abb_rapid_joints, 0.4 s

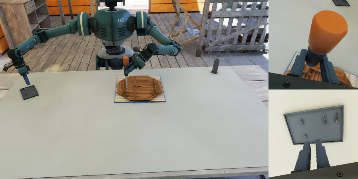R joints 18 78 -17 76 -93 86 -136, 398 -577 73, 8 13 -99, -81 -57 -14, 12. L joints 52 44 -45 102 -83 67 -37, 491 89 188, 14 -79 -60, -98 -17 0, 29. Torso joints 332. Base. Camera 1610 95 793, -83 3 -55, 5 100 -1
T_ROB_R: MoveAbsJ [18.4,77.9,-16.5,75.9,-93.2,86.4,-136.4], vmax, fine, tool0;
T_ROB_R: g_MoveTo 11.9;
T_ROB_L: MoveAbsJ [52.4,43.9,-44.7,102.1,-82.6,67.2,-37.2], vmax, fine, tool0;
T_ROB_L: g_MoveTo 29.0;
Set_torso [331.9];
Set_base [0.0,0.0,0.0];

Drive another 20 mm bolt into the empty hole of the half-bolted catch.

T_ROB_R: MoveAbsJ [26.6,72.1,-22.7,66.1,-105.9,88.0,-143.5], vmax, fine, tool0;
T_ROB_L: MoveAbsJ [52.5,43.9,-44.7,102.1,-82.5,67.3,-37.2], vmax, fine, tool0;
T_ROB_L: g_MoveTo 0.1;
Set_base [0.1,0.0,0.0];
